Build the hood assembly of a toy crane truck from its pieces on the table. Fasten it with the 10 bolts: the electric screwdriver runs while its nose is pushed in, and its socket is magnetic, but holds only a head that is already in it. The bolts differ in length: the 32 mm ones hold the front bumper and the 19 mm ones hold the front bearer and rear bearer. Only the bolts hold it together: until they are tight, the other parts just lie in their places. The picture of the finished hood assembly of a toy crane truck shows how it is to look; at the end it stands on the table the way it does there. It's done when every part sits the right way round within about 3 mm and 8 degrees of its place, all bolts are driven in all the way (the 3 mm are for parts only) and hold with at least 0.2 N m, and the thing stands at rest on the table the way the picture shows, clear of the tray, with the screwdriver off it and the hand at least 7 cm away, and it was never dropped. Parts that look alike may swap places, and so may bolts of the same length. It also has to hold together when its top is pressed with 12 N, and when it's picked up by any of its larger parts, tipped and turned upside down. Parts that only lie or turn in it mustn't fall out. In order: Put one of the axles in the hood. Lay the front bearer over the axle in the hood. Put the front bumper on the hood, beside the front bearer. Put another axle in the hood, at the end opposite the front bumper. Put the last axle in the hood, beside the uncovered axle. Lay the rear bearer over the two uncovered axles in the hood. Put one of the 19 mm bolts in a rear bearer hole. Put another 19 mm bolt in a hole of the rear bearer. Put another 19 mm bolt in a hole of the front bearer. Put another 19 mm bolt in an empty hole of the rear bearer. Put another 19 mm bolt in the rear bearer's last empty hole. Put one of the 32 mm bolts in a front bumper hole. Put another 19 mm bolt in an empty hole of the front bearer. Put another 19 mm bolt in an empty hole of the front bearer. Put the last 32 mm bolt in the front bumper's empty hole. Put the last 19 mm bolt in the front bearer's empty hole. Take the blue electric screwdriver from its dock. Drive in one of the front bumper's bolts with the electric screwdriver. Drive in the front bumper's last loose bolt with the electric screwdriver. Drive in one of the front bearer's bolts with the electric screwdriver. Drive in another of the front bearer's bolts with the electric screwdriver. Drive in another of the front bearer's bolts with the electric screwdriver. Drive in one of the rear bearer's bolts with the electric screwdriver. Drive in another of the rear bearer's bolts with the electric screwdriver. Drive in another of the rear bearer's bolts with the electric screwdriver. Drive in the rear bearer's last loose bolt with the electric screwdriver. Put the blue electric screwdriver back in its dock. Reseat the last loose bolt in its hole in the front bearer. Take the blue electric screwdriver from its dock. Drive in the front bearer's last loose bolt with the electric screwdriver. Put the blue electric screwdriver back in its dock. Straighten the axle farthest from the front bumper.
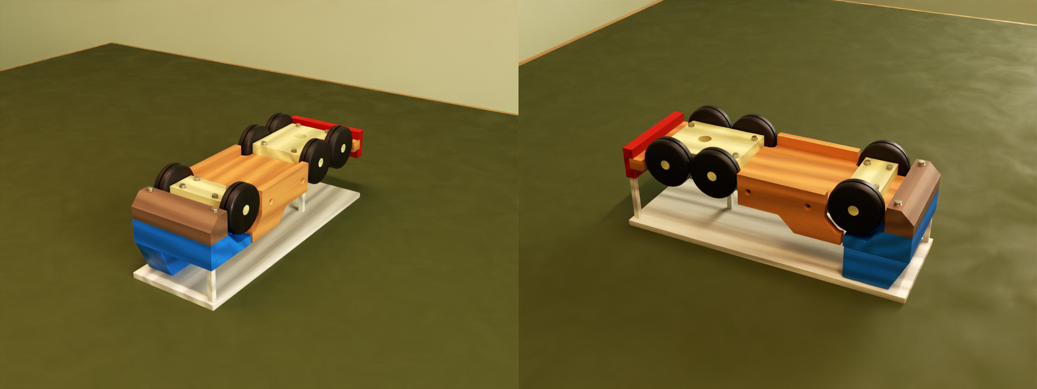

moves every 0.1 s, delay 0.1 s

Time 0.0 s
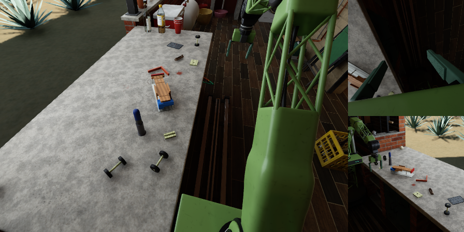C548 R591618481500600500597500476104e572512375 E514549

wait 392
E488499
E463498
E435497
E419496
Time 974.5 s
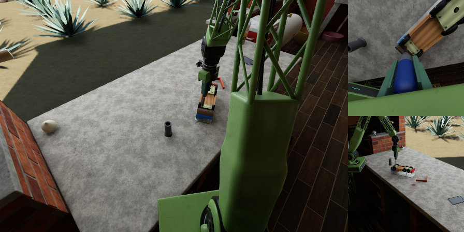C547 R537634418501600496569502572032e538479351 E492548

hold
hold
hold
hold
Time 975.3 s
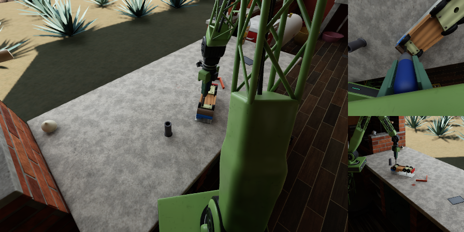C547 R537634418501600496569502572032e538479351 E492548

hold
hold
hold
hold
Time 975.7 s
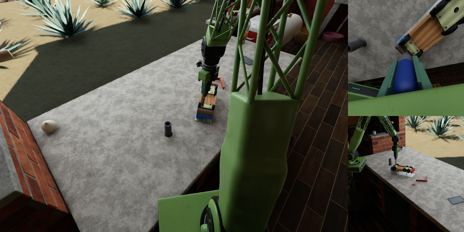C547 R537634418501600496569502572032e538479351 E492548

hold
hold
hold
hold
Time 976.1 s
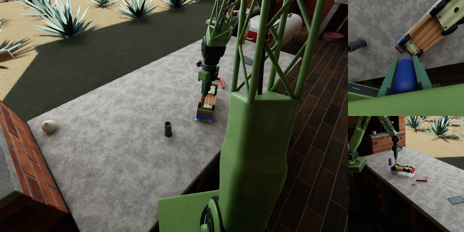C547 R537634418501600496569502572032e538479351 E492548

hold
hold
hold
R501506501
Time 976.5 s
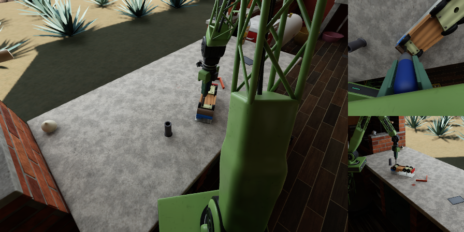C547 R537634418501600496569502572032e538479351 E492548

hold
hold
hold
hold
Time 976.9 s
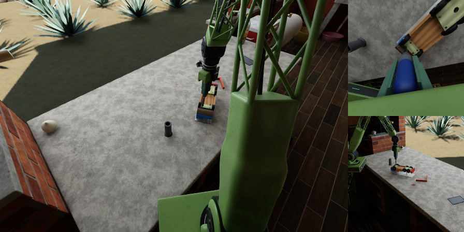C547 R537634418501600496569502572032e538478351 E492548

hold
hold
hold
hold
